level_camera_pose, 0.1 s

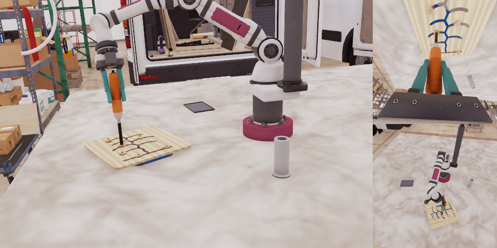R -230 258 1092, 16 91 -39, 92 1 38, 31. Camera 443, -2 31 95, 100 6 0
R443564523516591461592501538031

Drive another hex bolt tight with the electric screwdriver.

R442561523515591462593501537000
